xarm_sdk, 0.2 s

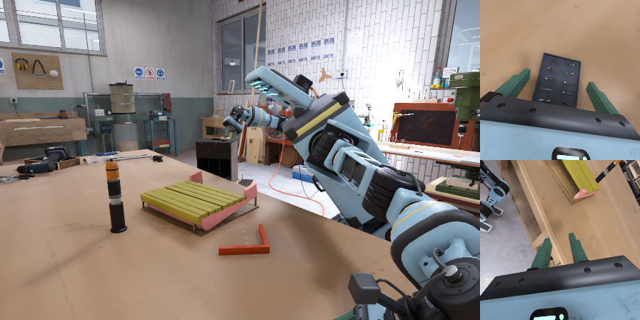R 505 -319 948, 12 78 -61, 69 37 62, 34. L 224 847 802, 68 -19 -71, -26 -96 1, 110. Base. Camera 302 1145 1153, 10 -97 -22, -100 -10 0
right.set_servo_cartesian([504.5, -318.9, 947.6, 134.8, -29.9, 144.9])
right.set_gripper_position(266)
left.set_servo_cartesian([224.5, 847.0, 802.0, 179.6, -44.8, -14.9])
left.set_gripper_position(850)
base.move(0.0, 0.0, 0.0)

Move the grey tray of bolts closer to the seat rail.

left.set_servo_cartesian([224.5, 847.0, 795.0, 179.6, -44.8, -14.9])
base.move(-0.1, 0.0, 0.0)
